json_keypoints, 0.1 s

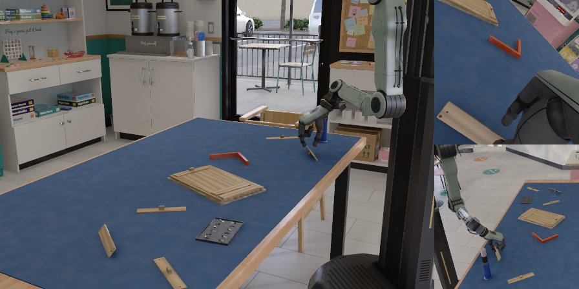R 221 -272 51, 0 0 -100, 98 -19 0, 13, tips 19 34 149, 21 79 150, 8 52 90, -14 48 80. Base. Camera 1036 1624 637, -20 -94 -28, -98 21 -1
{"arm": {"points": [220.9, -272.0, 170.6, 205.5, -268.9, 50.6, 237.4, -275.1, 50.7], "thumb": [19.0, 33.9, 149.1], "index": [20.6, 78.6, 150.3], "middle": [8.0, 52.3, 89.7], "ring": [-13.5, 48.2, 80.0]}, "base": [0.0, 0.0, 0.000]}

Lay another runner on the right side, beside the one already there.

{"arm": {"points": [219.7, -273.6, 165.6, 204.2, -270.5, 45.5, 236.3, -276.8, 45.6], "thumb": [19.1, 33.6, 149.1], "index": [19.7, 78.7, 150.3], "middle": [8.0, 52.2, 89.7], "ring": [-13.6, 48.2, 80.1]}}
